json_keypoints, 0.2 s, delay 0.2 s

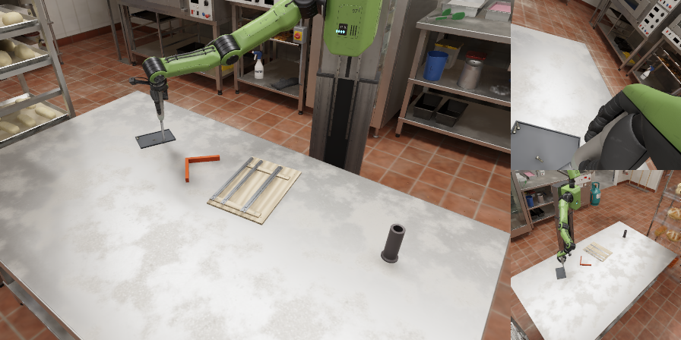R 393 -651 151, 1 0 -100, -87 -50 -1, 21, tips 16 22 124, 24 57 125, 7 59 125, -11 43 56. Base. Camera 1529 183 845, -75 -29 -59, -35 94 0
{"arm": {"points": [390.8, -651.4, 270.6, 410.5, -640.7, 150.9, 374.8, -661.3, 150.3], "thumb": [16.1, 21.6, 124.0], "index": [23.9, 56.9, 124.7], "middle": [6.5, 58.6, 125.3], "ring": [-10.6, 43.4, 56.4]}, "base": [0.0, 0.0, 0.000]}

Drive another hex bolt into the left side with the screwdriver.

{"arm": {"points": [396.0, -658.4, 270.3, 409.1, -650.6, 150.6, 387.8, -665.7, 150.1], "thumb": [16.8, 40.3, 120.1], "index": [22.8, 49.3, 122.2], "middle": [5.6, 48.8, 120.4], "ring": [-9.8, 43.2, 55.9]}}
